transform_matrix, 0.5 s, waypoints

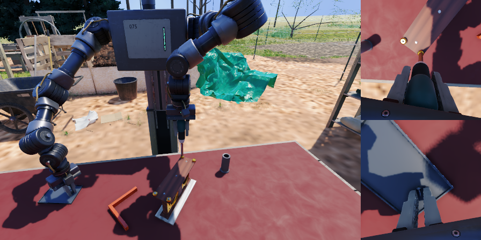R 526 -326 17, 0 0 -100, -87 49 0, 10. L 416 164 264, 0 1 -100, 1 -100 -1, 34. Base. Camera 1036 199 665, -88 -5 -48, -5 100 -2
right matrix: -0.494 -0.869 -0.005 0.526 -0.869 0.494 -0.003 -0.326 0.005 0.003 -1.000 0.017; gripper: 0.010
left matrix: 1.000 0.015 -0.003 0.416 0.015 -1.000 0.006 0.164 -0.002 -0.006 -1.000 0.264; gripper: 0.034
base: 0.000 0.000 0.000

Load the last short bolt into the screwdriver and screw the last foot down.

right matrix: -0.493 -0.870 -0.005 0.527 -0.870 0.493 -0.003 -0.325 0.006 0.003 -1.000 0.014
left matrix: 1.000 0.015 -0.003 0.416 0.015 -1.000 0.002 0.165 -0.002 -0.002 -1.000 0.258; gripper: 0.025
